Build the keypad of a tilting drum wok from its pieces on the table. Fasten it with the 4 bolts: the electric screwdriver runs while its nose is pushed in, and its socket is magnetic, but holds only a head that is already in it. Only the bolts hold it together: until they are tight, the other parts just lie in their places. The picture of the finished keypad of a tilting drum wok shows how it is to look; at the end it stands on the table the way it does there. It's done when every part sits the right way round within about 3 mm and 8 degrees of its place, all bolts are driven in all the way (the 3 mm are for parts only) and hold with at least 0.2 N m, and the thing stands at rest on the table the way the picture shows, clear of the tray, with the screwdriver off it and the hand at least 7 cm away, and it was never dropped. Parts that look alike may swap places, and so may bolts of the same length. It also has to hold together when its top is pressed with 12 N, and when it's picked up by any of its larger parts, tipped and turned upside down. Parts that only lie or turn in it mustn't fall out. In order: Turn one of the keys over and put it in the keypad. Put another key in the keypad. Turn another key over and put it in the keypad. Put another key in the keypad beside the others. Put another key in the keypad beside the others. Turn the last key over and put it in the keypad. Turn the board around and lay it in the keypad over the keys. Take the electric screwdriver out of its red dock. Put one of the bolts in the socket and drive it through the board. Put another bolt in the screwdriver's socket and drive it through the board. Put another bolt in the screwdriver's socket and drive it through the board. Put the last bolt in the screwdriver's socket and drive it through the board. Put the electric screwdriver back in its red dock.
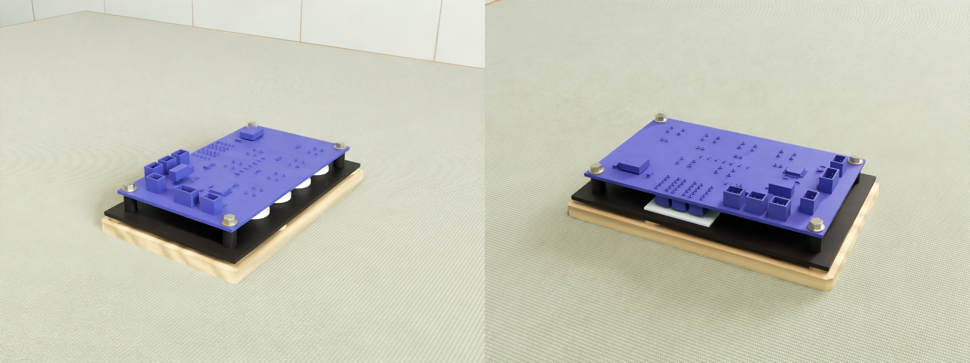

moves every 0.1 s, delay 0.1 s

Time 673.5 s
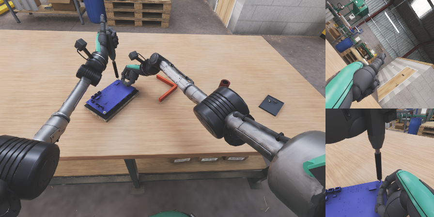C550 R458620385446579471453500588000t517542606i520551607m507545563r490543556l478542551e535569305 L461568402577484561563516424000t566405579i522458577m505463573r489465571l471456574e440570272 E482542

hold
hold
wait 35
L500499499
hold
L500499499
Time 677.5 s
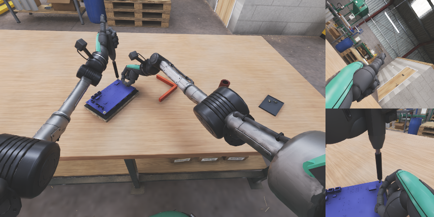C550 R458620385446579471453500588000t517542606i520551607m507545563r490543556l478542551e535569305 L461568402577484561563516424000t566405579i522458577m505463573r489465571l471456574e441569272 E482542

hold
L500500500
L500501500
L500501499
L500501499
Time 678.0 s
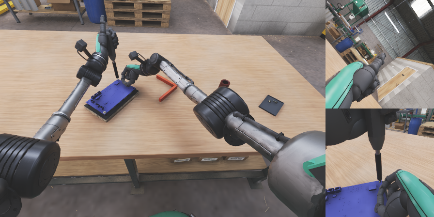C550 R458620385446579471453500588000t517542606i520551607m507545563r490543556l478542551e535569305 L461568402577484561563516424000t566405579i522458577m505463573r489465571l471456574e441569272 E482542

hold
hold
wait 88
L500500500
L500502500
L501503500
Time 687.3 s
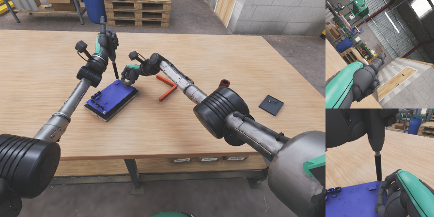C550 R458620385446579471453500588000t517542606i520551607m507545563r490543556l478542551e535569305 L461569402577484561563516424000t566405579i522458577m505463573r489465571l471456574e441569272 E482542

L501502499
L501502499
L500502500
L500502500
L500503500
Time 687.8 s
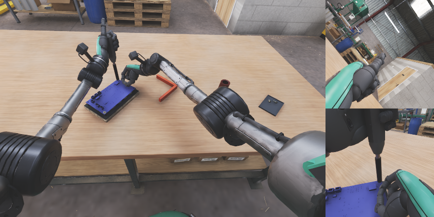C550 R458620385446579471453500588000t517542606i520551607m507545563r490543556l478542551e535569305 L461571402577484561563517424000t566405579i522458577m505463573r489465571l471456574e442568273 E482542

L500504500
L500504500
L499504500
L499504499
L499504499
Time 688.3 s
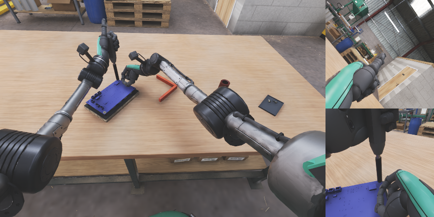C550 R458620385446579471453500588000t517542606i520551607m507545563r490543556l478542551e535569305 L461571402578484561563517424000t566405579i522458577m505463573r489465571l471456574e442567274 E482542

L499505499
hold
hold
L499505500
hold
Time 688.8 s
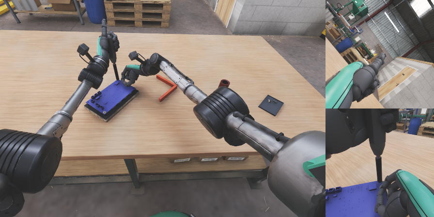C550 R458620385446579471453500588000t517542606i520551607m507545563r490543556l478542551e535569305 L461572402578485561563517424000t566405579i522458577m505463573r489465571l471455574e442567274 E482542

hold
hold
L498505499
hold
L499505499
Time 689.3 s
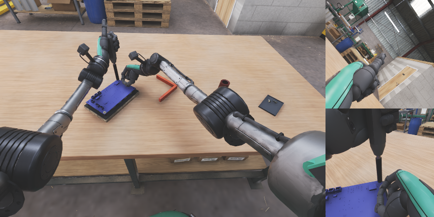C550 R458620385446579471453500588000t517542606i520551607m507545563r490543556l478542551e535569305 L461572402578485561563517424000t566405579i522458577m505463573r489465571l471456574e442566274 E482542

hold
L499505499
hold
hold
hold
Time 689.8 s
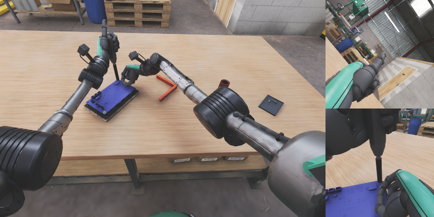C550 R458620385446579471453500588000t517542606i520551607m507545563r490543556l478542551e535569305 L461572402578485561563517424000t566405579i522458577m505463573r489465571l471456574e442566274 E482542

hold
L499505499
hold
hold
hold
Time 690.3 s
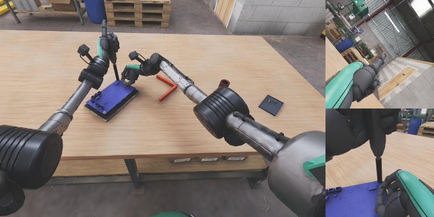C550 R458620385446579471453500588000t517542606i520551607m507545563r490543556l478542551e535569305 L461572402578485561563517424000t566405579i522458577m505463573r489465571l471456574e443565275 E482542

hold
L499505498
hold
hold
hold
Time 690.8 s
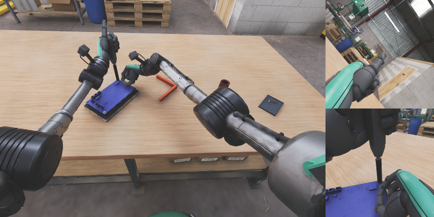C550 R458620385446579471453500588000t517542606i520551607m507545563r490543556l478542551e535569305 L461572402578485561563517424000t566405579i522458577m505463573r489465571l471455574e442566274 E482542

L499505499
hold
L499505499
hold
hold
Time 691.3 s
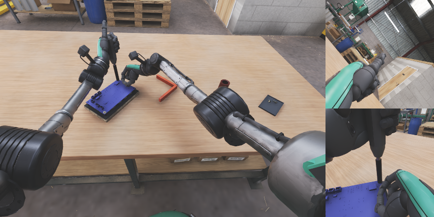C550 R458620385446579471453500588000t517542606i520551607m507545563r490543556l478542551e535569305 L461573402578485561563517424000t566405579i522458577m505463573r489465571l471455574e443566275 E482542

hold
L499505499
Li500501496
hold
hold
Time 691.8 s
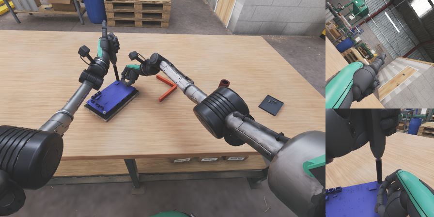C550 R458620385446579471453500588000t517542606i520551607m507545563r490543556l478542551e535569305 L461573402577485561563517424000t567405580i522458577m505463573r489465571l471455575e443565275 E482542

hold
Le517495503
hold
hold
Lr500499495
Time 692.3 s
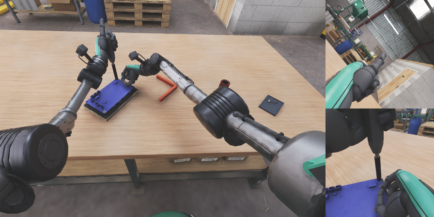C550 R458620385446579471453500588000t517542606i520551607m507545563r490543556l478542551e535569305 L459572402577483562564518426000t566405580i522458577m505463573r489465571l471456574e445564275 E482542

hold
hold
hold
hold
hold
